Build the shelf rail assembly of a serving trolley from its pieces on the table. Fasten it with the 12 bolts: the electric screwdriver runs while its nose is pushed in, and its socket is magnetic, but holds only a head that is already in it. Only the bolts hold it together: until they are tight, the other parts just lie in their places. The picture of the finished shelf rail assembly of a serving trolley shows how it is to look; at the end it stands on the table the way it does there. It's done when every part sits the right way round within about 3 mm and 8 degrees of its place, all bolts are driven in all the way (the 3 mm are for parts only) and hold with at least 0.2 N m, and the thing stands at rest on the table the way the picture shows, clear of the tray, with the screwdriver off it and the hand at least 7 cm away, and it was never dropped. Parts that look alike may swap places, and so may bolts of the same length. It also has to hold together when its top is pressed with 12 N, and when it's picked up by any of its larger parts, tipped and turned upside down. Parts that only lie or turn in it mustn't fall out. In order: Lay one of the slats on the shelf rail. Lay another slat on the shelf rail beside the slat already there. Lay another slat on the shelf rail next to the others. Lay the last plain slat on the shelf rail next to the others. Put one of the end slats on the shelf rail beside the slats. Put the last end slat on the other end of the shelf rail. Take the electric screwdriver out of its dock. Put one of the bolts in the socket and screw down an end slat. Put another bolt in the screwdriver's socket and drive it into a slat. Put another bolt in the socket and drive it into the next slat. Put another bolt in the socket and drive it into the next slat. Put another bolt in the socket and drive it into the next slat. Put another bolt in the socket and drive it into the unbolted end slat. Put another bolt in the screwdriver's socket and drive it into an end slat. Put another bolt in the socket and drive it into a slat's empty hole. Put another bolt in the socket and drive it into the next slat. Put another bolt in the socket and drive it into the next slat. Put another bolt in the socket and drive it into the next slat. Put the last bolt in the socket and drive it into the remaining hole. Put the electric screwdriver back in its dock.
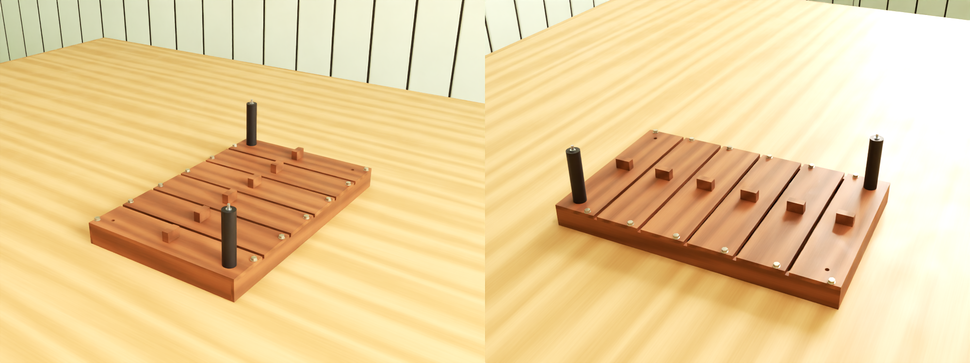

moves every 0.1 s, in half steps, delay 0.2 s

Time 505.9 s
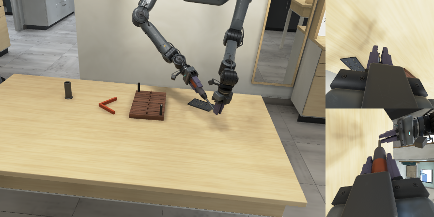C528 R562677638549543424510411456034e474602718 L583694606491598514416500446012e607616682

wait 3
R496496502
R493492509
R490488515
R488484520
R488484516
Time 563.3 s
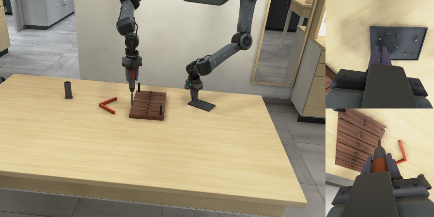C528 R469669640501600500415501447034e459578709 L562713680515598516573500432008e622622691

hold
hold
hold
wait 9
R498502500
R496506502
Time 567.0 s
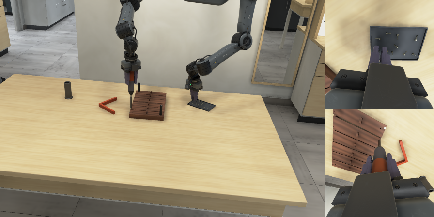C528 R468675641501600500415501447034e460580710 L562713680515598515573500432008e622622691

hold
R502502500
R504502502
R504502504
R500502504
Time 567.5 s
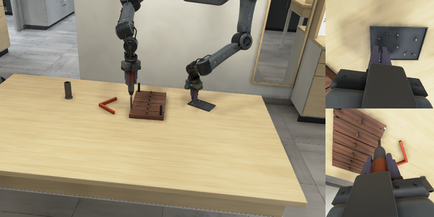C528 R468675641501600500415501447034e460580709 L562713679515598515573500432008e622622691

hold
R498502504
R498502504
R496502502
R498502498
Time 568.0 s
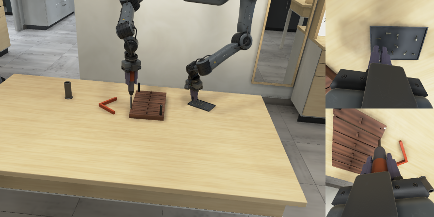C528 R468675641501600499415501447034e459581710 L562713679515598515573500432008e622622691

hold
R500502498
R502502500
R502502502
R502502504
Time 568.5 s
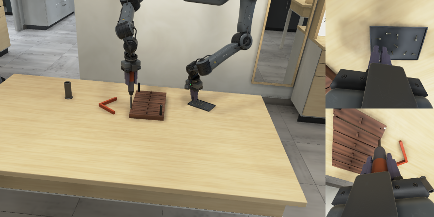C528 R468675641502600500415501447034e460580709 L562713679515598515573500432008e623622691

R502502504
R502502504
R503502506
hold
R502502504
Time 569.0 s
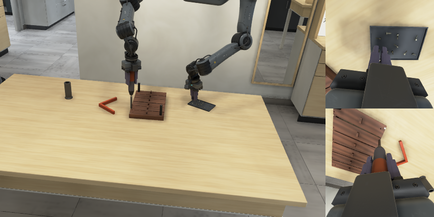C528 R468675641501600499415500447034e459581710 L562713679515598515573500432008e622622691

hold
hold
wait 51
L502504502
R500504502 L502510502
R500508500 L502516502
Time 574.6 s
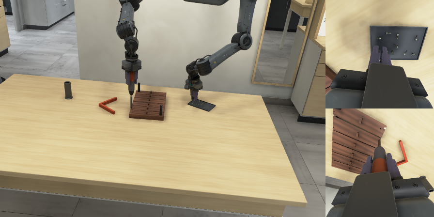C528 R468675642500600499415500447034e459581711 L562713679515598515573500432008e622622691

R500508500 L502520502
R500508500 L502520502
R500508498 L502518502
L502512502
R502506500
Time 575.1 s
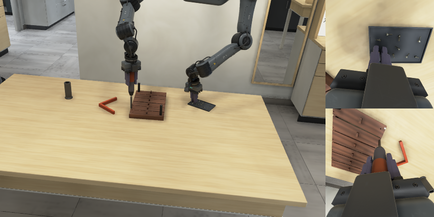C528 R468676641501600500415501447034e460581710 L562718680515598515573500432008e622621690

L502502502
R500508500
hold
hold
L500500500500500500492
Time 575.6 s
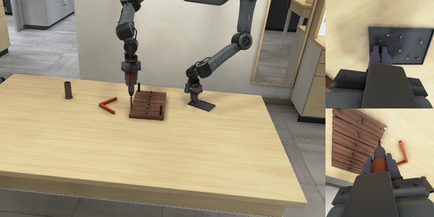C528 R468676641501600500415501447034e461581709 L562719680515598515573500432008e622621690

hold
hold
hold
L502500502
hold
